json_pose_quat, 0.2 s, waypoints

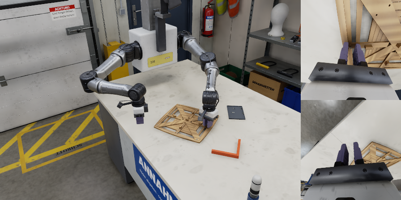R 520 -401 129, 0 0 -100, -89 45 0, 17. L 653 -38 36, 0 0 -100, -97 -23 0, 17. Base. Camera 1524 -851 896, -77 40 -51, 49 87 -6
{"right": {"position": [0.520, -0.401, 0.129], "rotation": [0.001, -0.524, 0.852, 0.001], "gripper": 0.017}, "left": {"position": [0.653, -0.038, 0.036], "rotation": [0.001, -0.783, 0.622, 0.001], "gripper": 0.017}, "base": [0.000, 0.000, 0.000]}

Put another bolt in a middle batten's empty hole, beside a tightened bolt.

{"right": {"position": [0.521, -0.401, 0.129]}, "left": {"position": [0.652, -0.028, 0.055], "rotation": [0.001, -0.783, 0.621, 0.001]}}
